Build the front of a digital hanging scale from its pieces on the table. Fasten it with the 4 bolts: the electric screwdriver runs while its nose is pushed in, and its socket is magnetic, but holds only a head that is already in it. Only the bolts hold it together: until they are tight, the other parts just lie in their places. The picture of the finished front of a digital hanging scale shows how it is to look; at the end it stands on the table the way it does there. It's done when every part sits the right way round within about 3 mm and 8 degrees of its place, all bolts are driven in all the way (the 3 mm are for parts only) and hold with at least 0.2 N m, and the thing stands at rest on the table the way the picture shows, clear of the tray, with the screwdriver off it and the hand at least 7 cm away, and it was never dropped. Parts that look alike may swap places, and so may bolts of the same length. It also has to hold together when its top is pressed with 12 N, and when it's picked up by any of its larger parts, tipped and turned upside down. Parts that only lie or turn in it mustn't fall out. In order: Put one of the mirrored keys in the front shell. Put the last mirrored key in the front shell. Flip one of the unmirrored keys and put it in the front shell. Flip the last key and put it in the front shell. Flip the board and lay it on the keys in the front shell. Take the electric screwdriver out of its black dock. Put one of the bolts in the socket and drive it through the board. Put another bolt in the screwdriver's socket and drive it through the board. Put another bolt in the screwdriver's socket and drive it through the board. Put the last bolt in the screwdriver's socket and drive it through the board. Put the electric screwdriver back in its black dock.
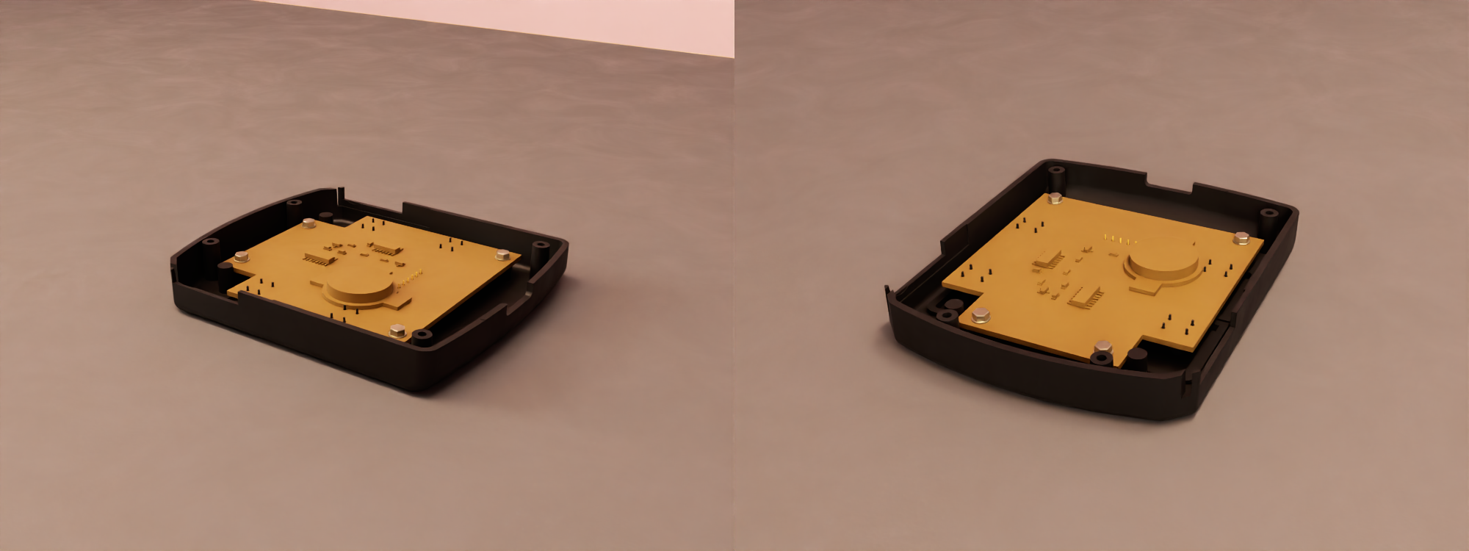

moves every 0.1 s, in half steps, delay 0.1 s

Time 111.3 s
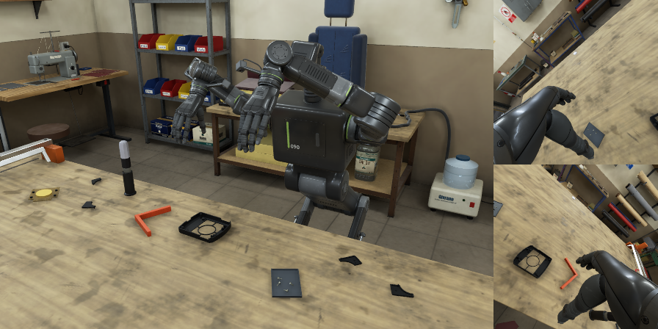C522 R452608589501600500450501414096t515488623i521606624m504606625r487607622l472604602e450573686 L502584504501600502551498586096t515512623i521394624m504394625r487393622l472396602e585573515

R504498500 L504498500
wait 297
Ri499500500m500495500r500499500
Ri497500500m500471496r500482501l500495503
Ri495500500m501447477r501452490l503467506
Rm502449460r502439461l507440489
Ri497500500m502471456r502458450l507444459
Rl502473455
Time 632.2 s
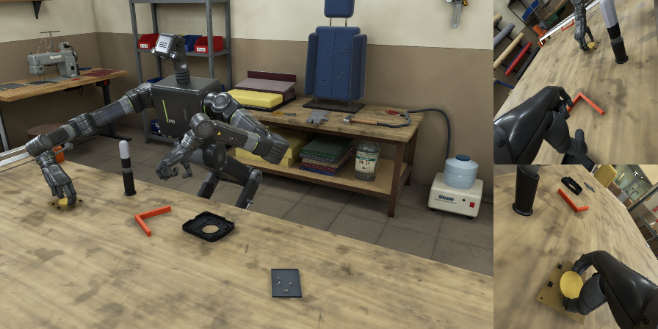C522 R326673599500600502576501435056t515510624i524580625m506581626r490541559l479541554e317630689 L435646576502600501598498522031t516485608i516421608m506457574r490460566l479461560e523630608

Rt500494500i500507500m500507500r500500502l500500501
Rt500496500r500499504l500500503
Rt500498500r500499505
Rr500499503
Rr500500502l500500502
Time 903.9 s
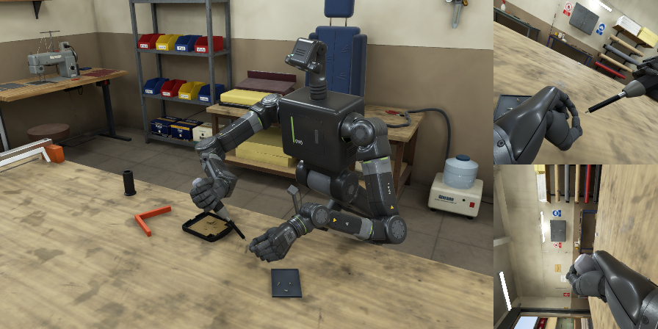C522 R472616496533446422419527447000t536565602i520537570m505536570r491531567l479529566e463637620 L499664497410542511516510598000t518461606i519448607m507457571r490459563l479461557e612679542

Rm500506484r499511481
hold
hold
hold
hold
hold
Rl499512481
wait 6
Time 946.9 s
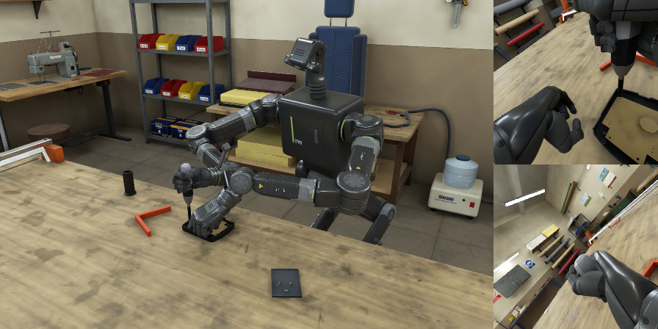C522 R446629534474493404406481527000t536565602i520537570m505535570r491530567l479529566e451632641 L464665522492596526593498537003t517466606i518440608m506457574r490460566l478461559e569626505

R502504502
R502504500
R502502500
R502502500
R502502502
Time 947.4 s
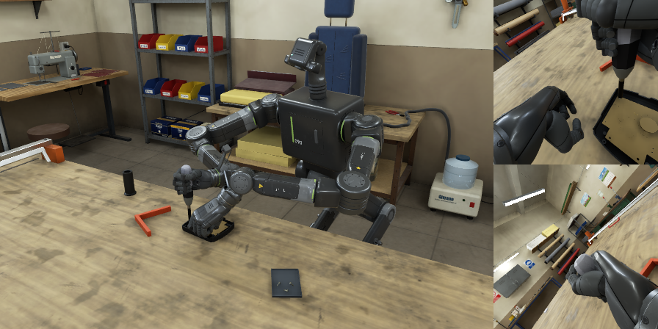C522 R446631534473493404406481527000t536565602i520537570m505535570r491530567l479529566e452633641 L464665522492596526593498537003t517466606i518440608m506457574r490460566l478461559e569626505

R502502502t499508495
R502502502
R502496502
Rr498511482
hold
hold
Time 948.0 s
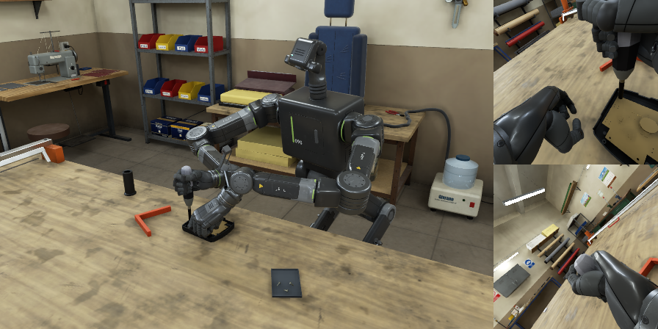C522 R446632534474494404406481527000t536565602i520537570m505535570r491530567l479529566e452633641 L464665522492596526593498537003t517466606i518440608m506457574r490460566l478461559e569626505

hold
hold
Rt498508494
hold
hold
hold
Rt497508496
hold
R502496500
Rt498508495
hold
Rr499511482
hold
hold
hold
hold
Rl499512481
hold
hold
hold
Rt498508494
hold
hold
Rl498512482
hold
Rr499511481
hold
hold
Rt498507496
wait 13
R500500502 L504496500
R500504502i500508484 L508496497500498500500
R500510502 L515496491500496500500
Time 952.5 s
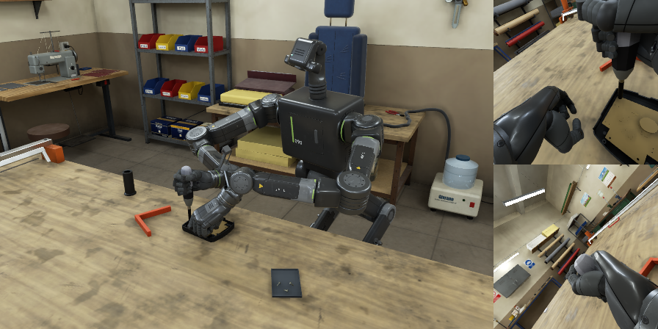C522 R446632534474493404406481527000t536565602i520537570m505535570r491530567l479529566e452633641 L464665522492596526593498537003t517466606i518440608m506457574r490460566l478461559e570626505

R502514502 L521498487502494500500
R502518502i501508484 L525500484502490500500
R502518502 L530500478502488502500
R502518502 L536498474502486502500
L544496471502486502500
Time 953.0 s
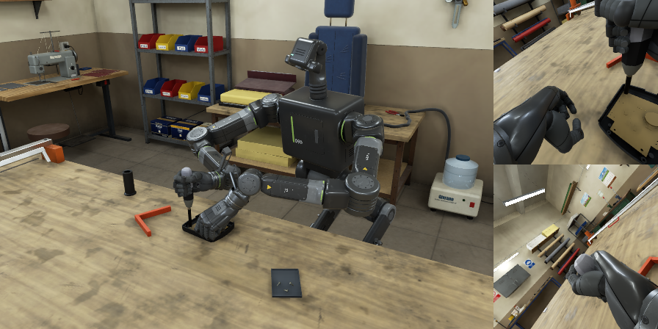C522 R446633534473493404406481527000t536565602i520537570m506535570r491531567l479529566e452634641 L470665517489596526590498544003t517466606i518440608m506457574r490460566l478461559e575626504

R500518504 L548496471504484500500
Rr498511481 L550498467504482500500
R500520506 L550498465502482500500
L551496461502482502500e555492490
L551496463502482502500
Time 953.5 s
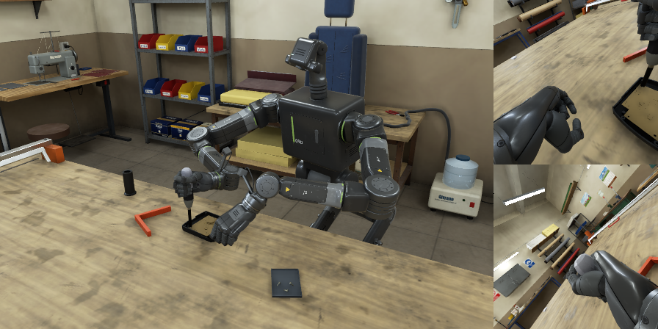C522 R446633534474494404406481527000t536565602i520537570m506535570r491530567l479529566e452634641 L482665509485595526583498556003t517466606i518440608m506457574r490460566l478461559e587627501

R500520504 L550498465504482500500
L550500469504484500500
L548500467502484500500
L548500465502482502500
R498520504 L548500465502482502500
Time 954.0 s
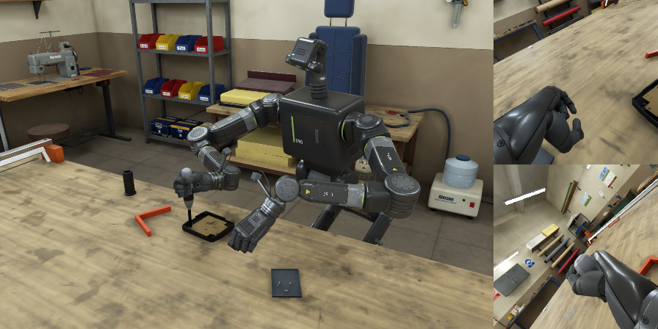C522 R446634533474494404406481527000t536565602i520537570m506535570r491530567l479529566e452634641 L494665501480594526574498567003t517466606i518440608m506457574r490460566l478461559e600626499

R498522506 L551500463502482502500
Rm499507485 L550500465502482502500
L548502465504482502500
R498522506 L546502467504484502500
R497524508l498512481 L548502465502482500500
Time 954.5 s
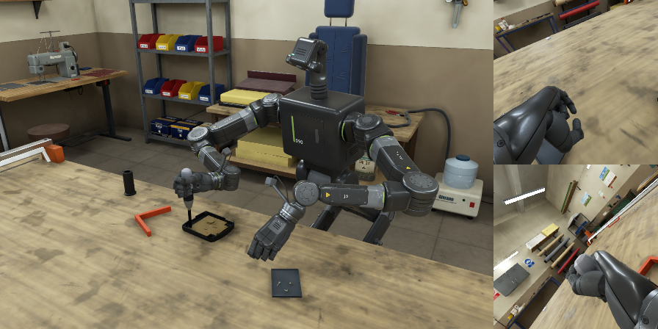C522 R446634533474494404406481527000t536565602i520537570m505535570r491530567l479529566e452635641 L504666493474593525564498577003t517466606i518440608m506457574r490460566l478461559e612625500

L550502465502482500500e546484505
L550502467502482502500
L548506469502482502500
L546506469502482502500
Ri501508484 L546508469502482502500
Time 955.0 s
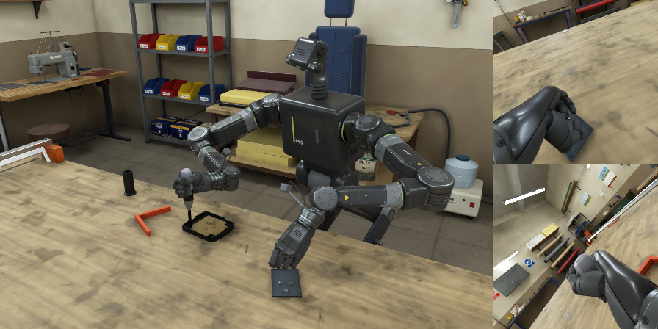C522 R446634533474494404406481527000t536565602i520537570m505535570r491530567l479529566e452635641 L518668483469592522551497586003t517466606i518440608m506457574r490460566l478461559e623622501

L546510469502484502500
L546512469502484502500
L540514473502484502500
L534512476502486502500
L527512482502488500500
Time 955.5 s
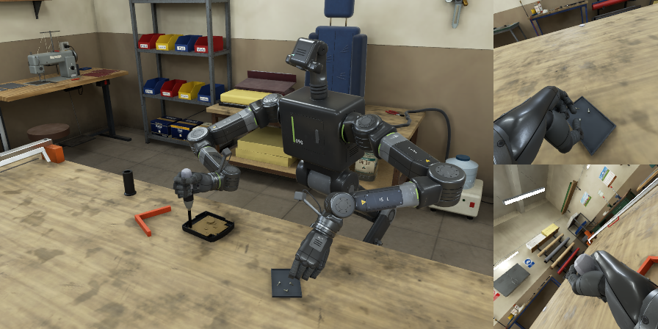C522 R446634534474494404406481527000t536565602i520537570m505535570r491530567l480529565e452635641 L528671476464591519539496592003t517466606i518440608m506457574r490460566l478461559e632621504

Rr498511482 L521510483500492500500
L515510489500494500500
L509508493
L504504498500498500500
hold
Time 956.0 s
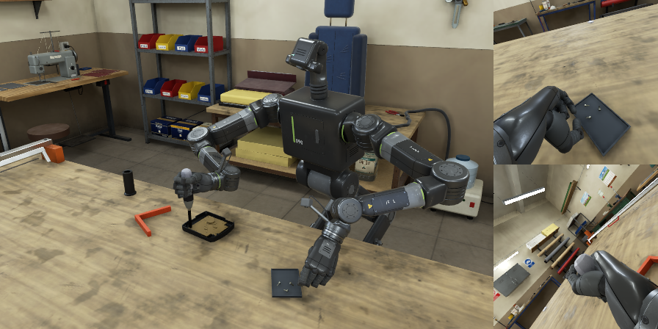C522 R446634534474494404406481527000t536565602i520537570m505535570r491530567l480529566e452635641 L532673472463591518534496594003t517466606i518440608m506457574r490460566l478461559e635620505

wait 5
Rr499511482
hold
hold
hold
Rl498512482
hold
hold
Rr498511482
hold
R500518506
R498512506
R498504506
R500494506m500507485
R509486509500500506500
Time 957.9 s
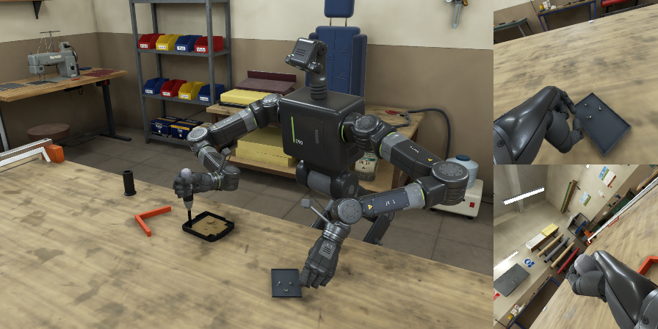C522 R445634534474494404405482527000t536565602i520537570m505535570r491530567l479529566e452635641 L532674472463591518534496594003t517466606i518440608m506457574r490460566l478461559e635620506

R526486508499500516500e503496492
R543488509496500528500 L502496502
R558490506496500536500
R564498506495500540500e512510477
R562502506495500540500
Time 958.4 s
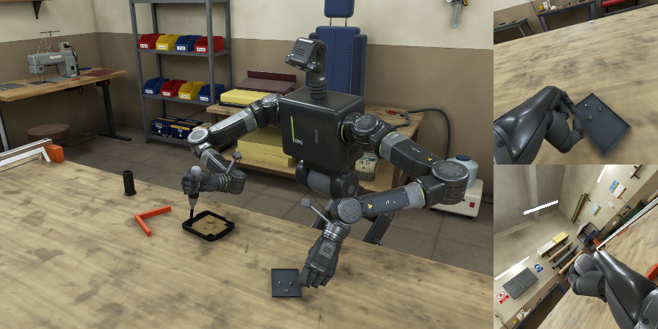C522 R454632535475487404411465528000t536565602i520537570m505535570r491530567l479529566e453636640 L532673472462591518534496594003t517466606i518440608m506457574r490460566l478461559e635620506

R552502508496500534500
R536496506497500522500
R520484505497500512500
R506470502
R500460500500500502500e492478495
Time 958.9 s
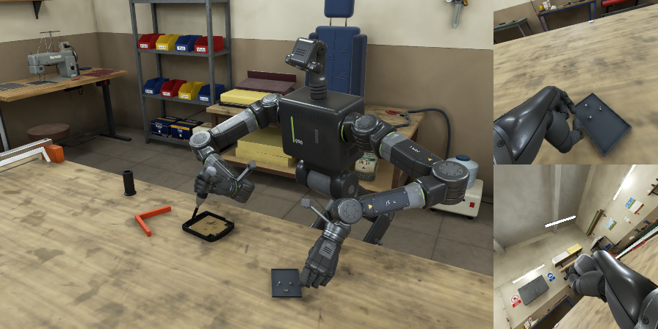C522 R463631536479480404419449529000t536565602i520537570m505535570r491530567l479529566e455637636 L533673472462591518534496594003t517466606i518440608m506457574r490460566l478461559e635620506

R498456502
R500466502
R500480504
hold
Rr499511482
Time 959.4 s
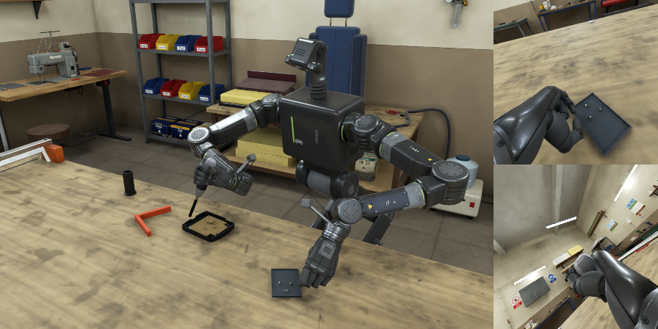C522 R463623535479479405420448529000t536565602i520537570m505535570r491530567l479529566e454633636 L533673472462591518534496594003t517466606i518440608m506457574r490460566l478461559e635620506

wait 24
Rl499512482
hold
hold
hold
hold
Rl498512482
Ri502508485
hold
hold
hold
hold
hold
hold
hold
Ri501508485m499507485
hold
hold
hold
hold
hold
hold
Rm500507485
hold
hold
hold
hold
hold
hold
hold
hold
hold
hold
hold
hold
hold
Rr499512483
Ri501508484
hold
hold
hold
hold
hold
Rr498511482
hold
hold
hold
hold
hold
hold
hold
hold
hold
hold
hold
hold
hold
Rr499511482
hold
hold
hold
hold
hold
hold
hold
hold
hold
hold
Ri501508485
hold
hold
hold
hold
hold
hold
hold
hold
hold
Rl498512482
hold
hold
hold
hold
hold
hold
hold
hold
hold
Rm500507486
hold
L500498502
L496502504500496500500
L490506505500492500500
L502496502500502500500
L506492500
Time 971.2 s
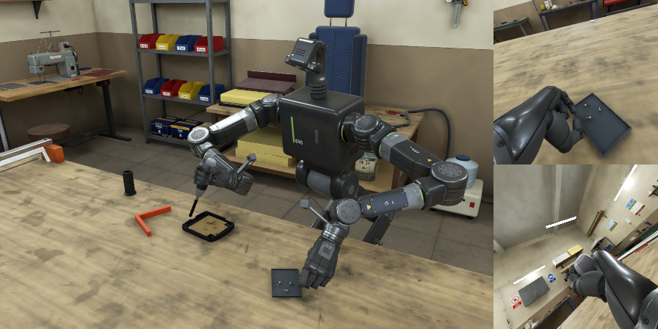C522 R463624536478479405420448529000t536565602i520537570m506535570r491531567l479529566e453634636 L532674472462591517531495595003t517466606i518440608m506457574r490460566l478461559e634620505

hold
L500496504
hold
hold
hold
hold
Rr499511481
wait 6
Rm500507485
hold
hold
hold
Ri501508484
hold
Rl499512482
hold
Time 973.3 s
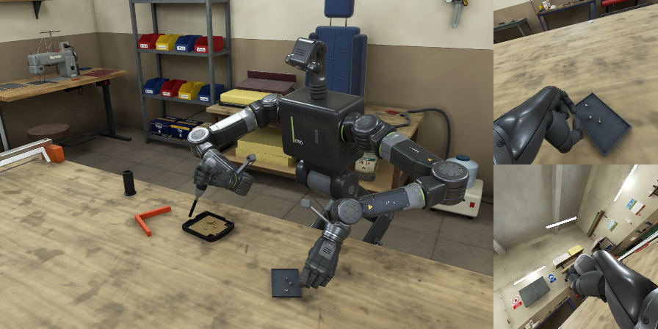C522 R463624536479479405420448529000t536565602i520537570m505535570r491530567l479529566e454633636 L532674472463591518534495594003t517466606i518440608m506457574r490460566l478461559e635620506

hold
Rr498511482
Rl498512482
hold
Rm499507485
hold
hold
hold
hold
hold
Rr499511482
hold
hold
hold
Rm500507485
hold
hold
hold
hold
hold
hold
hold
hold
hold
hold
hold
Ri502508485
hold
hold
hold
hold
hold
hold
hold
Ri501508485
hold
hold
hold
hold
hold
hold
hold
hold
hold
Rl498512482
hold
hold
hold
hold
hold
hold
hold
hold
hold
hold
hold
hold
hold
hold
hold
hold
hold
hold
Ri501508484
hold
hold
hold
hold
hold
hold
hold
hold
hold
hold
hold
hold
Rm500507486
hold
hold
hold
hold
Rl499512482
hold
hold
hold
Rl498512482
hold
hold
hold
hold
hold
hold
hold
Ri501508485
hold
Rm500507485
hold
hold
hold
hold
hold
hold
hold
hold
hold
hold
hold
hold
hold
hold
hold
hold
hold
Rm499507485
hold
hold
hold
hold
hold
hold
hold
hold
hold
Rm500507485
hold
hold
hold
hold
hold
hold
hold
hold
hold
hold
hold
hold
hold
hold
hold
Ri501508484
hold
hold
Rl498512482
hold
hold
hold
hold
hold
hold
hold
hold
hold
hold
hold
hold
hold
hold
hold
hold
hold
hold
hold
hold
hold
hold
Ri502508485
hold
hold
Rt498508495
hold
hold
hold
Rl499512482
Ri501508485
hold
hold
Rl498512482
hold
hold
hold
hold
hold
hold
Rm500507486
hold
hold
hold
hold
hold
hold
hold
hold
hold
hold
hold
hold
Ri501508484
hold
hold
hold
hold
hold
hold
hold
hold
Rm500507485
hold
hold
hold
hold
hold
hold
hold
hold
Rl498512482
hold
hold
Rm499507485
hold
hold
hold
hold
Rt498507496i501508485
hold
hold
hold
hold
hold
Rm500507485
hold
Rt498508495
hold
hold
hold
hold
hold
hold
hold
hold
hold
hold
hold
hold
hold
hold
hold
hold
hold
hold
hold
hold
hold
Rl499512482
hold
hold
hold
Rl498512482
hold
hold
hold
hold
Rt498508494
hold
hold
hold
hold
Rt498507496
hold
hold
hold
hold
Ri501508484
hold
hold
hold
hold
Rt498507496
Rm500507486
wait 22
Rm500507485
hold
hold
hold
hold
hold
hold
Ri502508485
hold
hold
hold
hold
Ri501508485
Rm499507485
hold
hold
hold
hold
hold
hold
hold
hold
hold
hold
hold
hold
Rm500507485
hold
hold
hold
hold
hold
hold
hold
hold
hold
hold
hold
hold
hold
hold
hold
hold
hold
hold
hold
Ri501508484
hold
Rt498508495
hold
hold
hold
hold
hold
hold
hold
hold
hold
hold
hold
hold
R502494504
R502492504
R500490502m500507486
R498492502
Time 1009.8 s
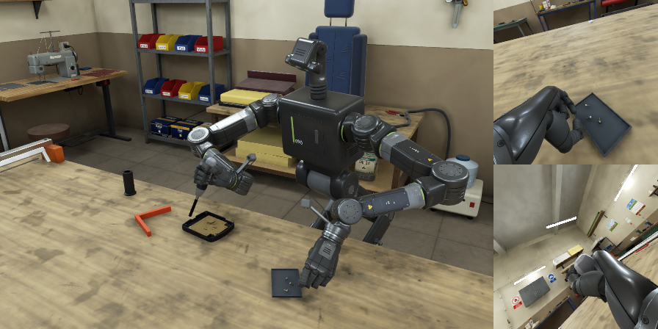C522 R463623536479479405420448529000t536565602i520537570m505535570r491530567l479529566e453633636 L532674472463591518534495594003t517466606i518440608m506457574r490460566l478461559e635620506

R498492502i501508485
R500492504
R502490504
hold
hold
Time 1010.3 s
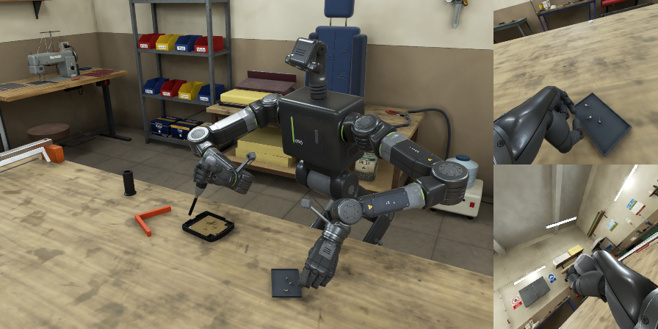C522 R463622536479479405420448529000t536565602i520537570m506535570r491530567l479529566e453633636 L532674472463591518534495594003t517466606i518440608m506457574r490460566l478461559e635620506

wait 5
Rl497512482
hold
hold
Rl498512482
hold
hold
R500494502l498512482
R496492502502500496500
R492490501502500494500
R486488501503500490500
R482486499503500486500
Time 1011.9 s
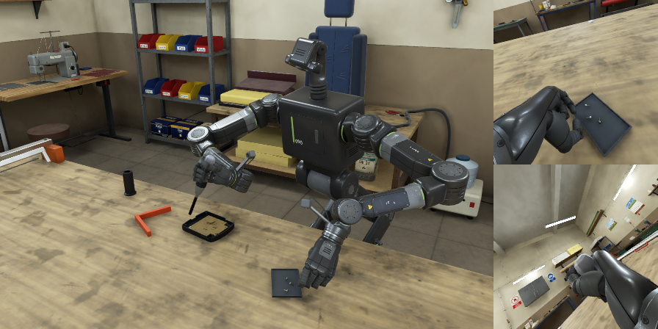C522 R462621536478480404419449529000t536565602i520537570m506535570r491530567l479529565e453633637 L532674472463591518534495594003t517466606i518440608m506457574r490460566l478461559e635620506

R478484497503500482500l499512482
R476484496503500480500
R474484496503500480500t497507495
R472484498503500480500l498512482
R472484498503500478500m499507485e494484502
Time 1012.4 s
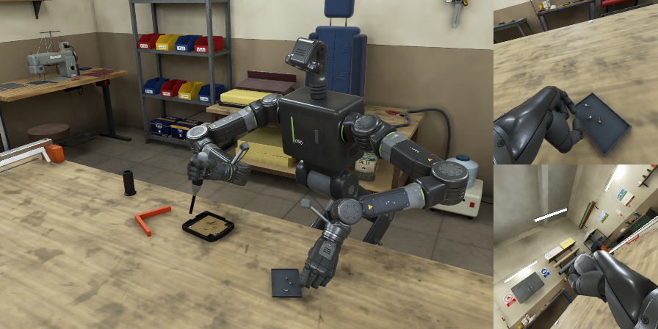C522 R457619534476484404412461528000t536565602i520537570m506535570r491530567l479529566e452631638 L532674472463591518534495594003t517466606i518440608m506457574r490460566l478461559e635620506

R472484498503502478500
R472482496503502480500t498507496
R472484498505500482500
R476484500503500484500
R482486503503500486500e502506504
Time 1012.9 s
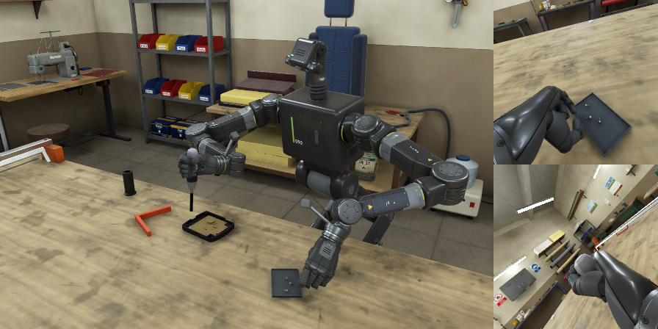C522 R451616533473490404408474528000t535565602i520537570m505535570r491530567l479529565e451629638 L532674472463591518534495594003t517466606i518440608m506457574r490460566l478461559e635620506

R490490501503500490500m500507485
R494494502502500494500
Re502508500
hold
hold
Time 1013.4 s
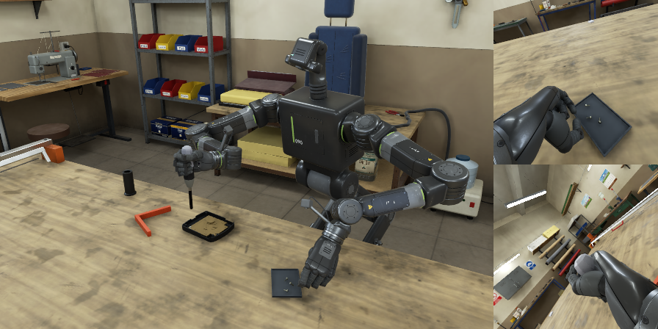C522 R447614533473493404406482528000t535565602i520537570m505535570r491530567l479529565e451630639 L532674472463591518534495594003t517466606i518440608m506457574r490460566l478461559e635620506

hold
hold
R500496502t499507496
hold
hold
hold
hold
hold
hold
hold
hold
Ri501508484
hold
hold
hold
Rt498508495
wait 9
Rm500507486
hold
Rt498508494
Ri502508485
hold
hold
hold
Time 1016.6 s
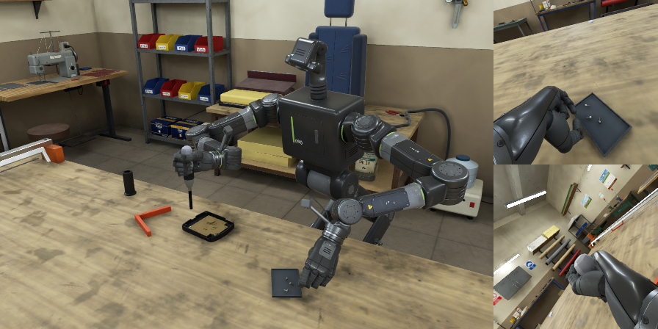C522 R447614533473493404406482528000t536565602i520537570m506535570r491530567l479529565e452631639 L532674472463591518534495594003t517466606i518440608m506457574r490460566l478461559e635620506

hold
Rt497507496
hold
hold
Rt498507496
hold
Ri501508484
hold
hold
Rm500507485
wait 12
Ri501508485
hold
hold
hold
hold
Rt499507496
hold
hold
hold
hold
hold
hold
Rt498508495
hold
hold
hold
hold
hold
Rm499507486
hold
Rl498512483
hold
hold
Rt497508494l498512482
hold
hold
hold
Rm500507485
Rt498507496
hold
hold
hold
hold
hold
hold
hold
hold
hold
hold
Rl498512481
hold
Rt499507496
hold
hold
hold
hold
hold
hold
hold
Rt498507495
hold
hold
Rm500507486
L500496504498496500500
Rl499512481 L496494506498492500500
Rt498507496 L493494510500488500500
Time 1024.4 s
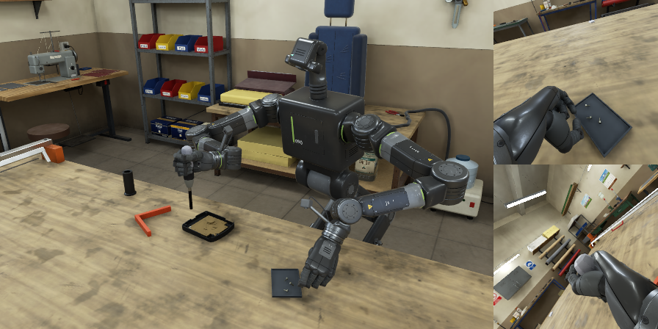C522 R447614533473493404406482528000t536565602i520537570m505535570r491530567l479529565e452631639 L532674472462591517533496594003t517466606i518440608m506457574r490460566l478461559e635620506

L489496509500486500500
L489498507500486500500
Rl498512481 L490498505498488500500
L496498506498492500500
hold
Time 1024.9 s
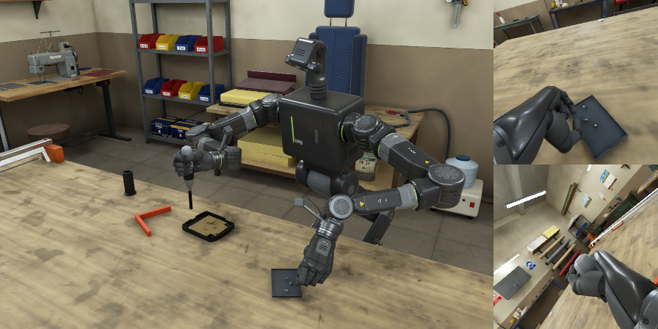C522 R447615533473493404406482528000t536565602i520537570m505535570r491530567l479529565e452631639 L530673473461591513522496597003t517466606i518440608m506457574r490460566l478461559e632622505

L500498504500498500500
L500496502
hold
hold
Ri502508484
hold
hold
hold
hold
hold
Ri501508484
Rm500507485
hold
hold
hold
Rt497507496
hold
hold
hold
hold
hold
hold
hold
Rt498507495
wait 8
Rt499507496
hold
Ri501508485
hold
hold
hold
hold
hold
L498500502
L494504504
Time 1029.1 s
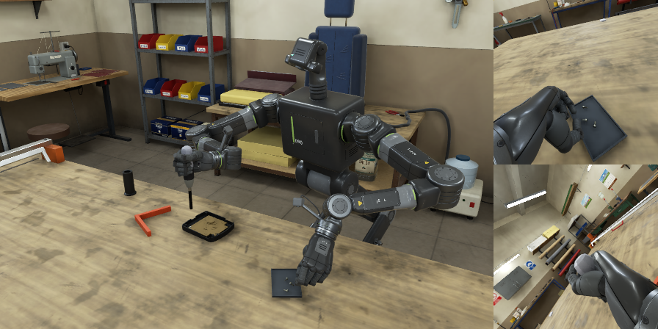C522 R447614533473493404406482528000t536565602i520537570m506535570r491530567l479529565e452631639 L530673473461591512521496598003t517466606i518440608m506457574r490460566l478461559e632622505

Rm499507486 L490510505
Rt498507496 L488518505
L490520503
L492518503
L498510504
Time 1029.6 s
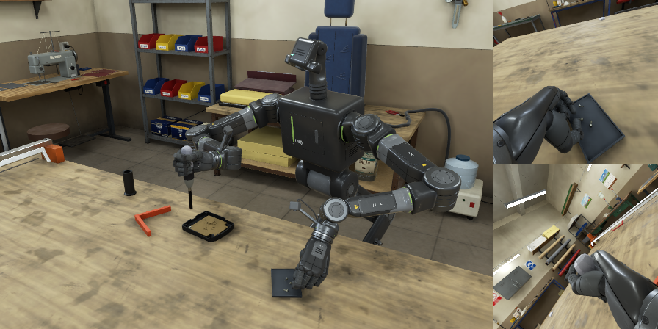C522 R447615533473493404406482528000t536565602i520537570m505535570r491530567l479529565e452631639 L528677474461591512521496598003t517466606i518440608m506457574r490460566l478461559e629624504

hold
hold
L500496502
hold
Rt498508495m500507485
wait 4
L500498502
Rt497508495 L498500504
L498502504
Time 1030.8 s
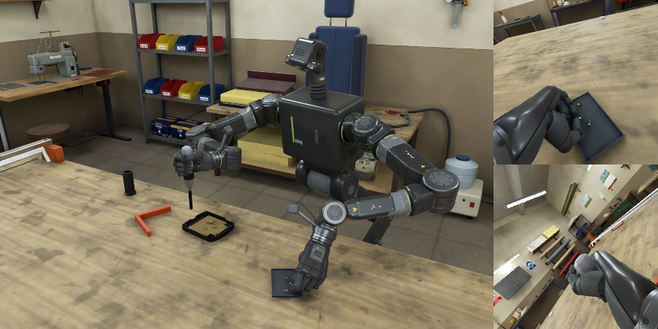C522 R447614533473493404406482528000t536565602i520537570m505535570r491530567l479529565e452631639 L527679474461591512521496598003t517466606i518440608m506457574r490460566l478461559e629625504

Rr499512483 L500502502
hold
L500500502
L500500502
L498502502
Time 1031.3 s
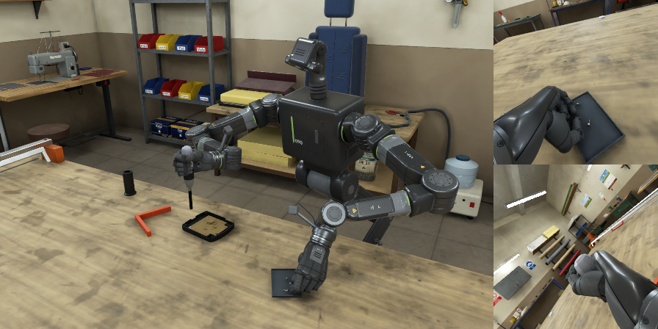C522 R447614533473493404406482528000t535565602i520537570m505535570r491531567l479529565e452631639 L527680474461591512521496598003t517466606i518440607m506457574r490460566l478461559e629626504

hold
Rt498508494 L500496502
Li500499501
Lt500501501
Li499499501
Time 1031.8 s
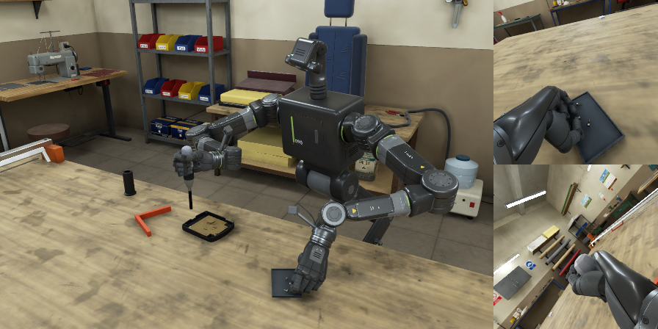C522 R447615532473493404406482528000t535566601i520537570m505535570r491531567l479529565e452631639 L527680474461591512521496598003t517466606i519440607m506457574r490460566l478461559e628626504

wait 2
Rr498511482
Rt499507496
Rm500507486
hold
L500498504
L500500504
Lt500496499i500504500
Lt500495500i501505500
Li501505500
Lt500498500i501505500m500499501
L502494504i500505500
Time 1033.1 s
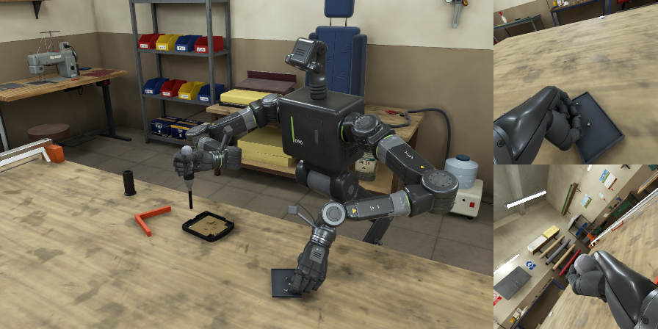C522 R447614533473493404406482528000t536565602i520537570m505535570r491530567l479529565e452631639 L527680474461591512521496598000t518462606i519444608m506457574r490460566l478461559e628626504

Rt498507496 Lt500499500
Lt500497500
Rr499511482 L500500502t500496500
Ri502508484 Lt500500499
Lt500499498i501503498m500500498r500500498l501500499
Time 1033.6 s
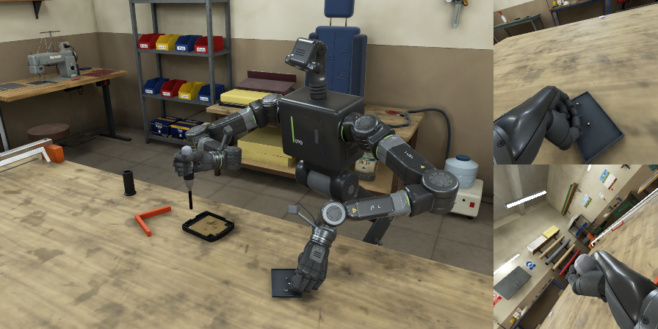C522 R447614532473493404406482528000t536565602i520537570m505535570r491530567l479529565e452631639 L527680474461591512521496598000t518460607i519447609m506456574r490460566l478461559e629626504

Lm500500497r500500497l501500498
L500500502t500498499m500500497r500500497l500500497
Lm500500497r500499497
hold
Rt497508495
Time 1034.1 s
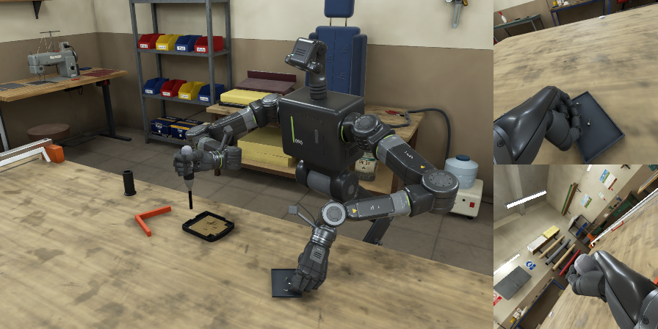C522 R447614533473493404406482528000t536565602i520537570m506535570r491530567l479529565e452631639 L527680474461591512521496598000t518461606i520448608m506456570r490459562l479461556e629626504

hold
hold
hold
Rt498508495i501508484
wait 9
Rt498508494
hold
Rm500507485
Ri501508485
hold
Rl499512481
Rt498507496
Lt501498499
hold
Rl498512481
hold
hold
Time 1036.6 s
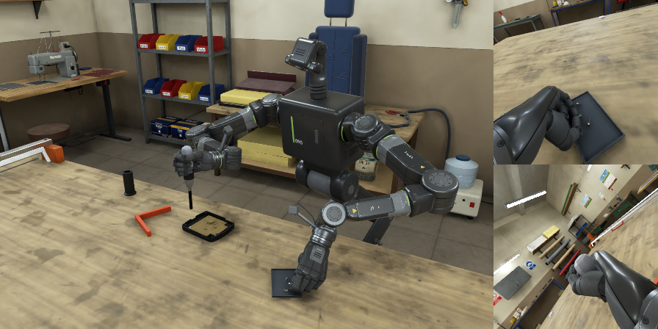C522 R447614533473493404406482528000t536565602i520537570m506535570r491530567l479529565e452631639 L527680474461591512521496598000t518461606i520448608m506456570r490459562l478461556e629626504

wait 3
Lt500497499i500503499
L498496504t501494498i501505498m500500498r500500498l500499498
L500492504t501493497i501506497m500500497r500500497l501499498
Rt498507496 L502488502m500500497l501499498
L506480500m500500497r500499497l500499498
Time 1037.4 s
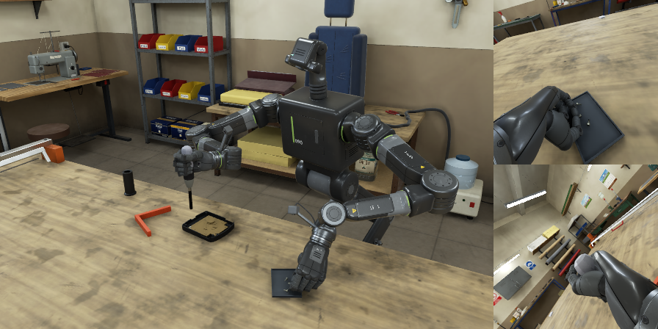C522 R447614533473493404406482528000t536565602i520537570m506535570r491530567l479529565e452631639 L527680474461591512521496598000t518461607i520448608m506456568r490459560l479460554e628626504

L510476501m500500497l500499498
L514474501r500499498l500499498
L514478499m500499498r500499498
L510482499
hold
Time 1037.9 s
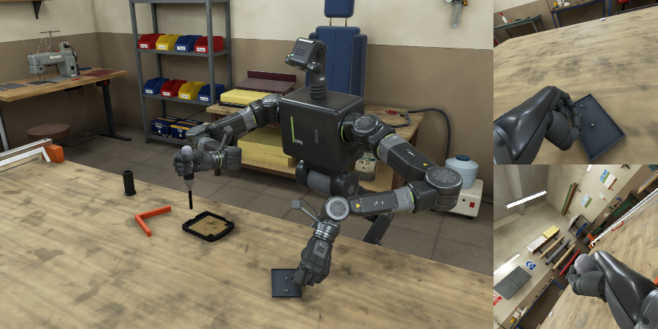C522 R447614533473493404406482528000t536565602i520537570m506535570r491530567l479529565e452631639 L529675474461591512521496598000t518461607i520448608m506456564r490457557l478458551e631623505

hold
hold
hold
Rm499507486
hold
hold
hold
hold
hold
hold
hold
hold
Rm500507485
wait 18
Lt502494496
Rt498507495m500507486
hold
